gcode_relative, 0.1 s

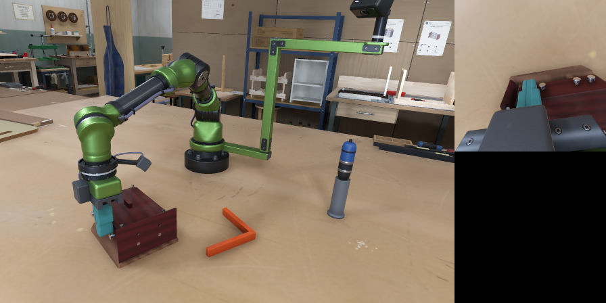R 556 70 73, 1 0 -100, -38 -92 0, 0. Camera 928 512 450, -85 -39 -35, -44 90 5

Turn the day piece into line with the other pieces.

G91 G1 X0.1 Y-1.4 Z0.0
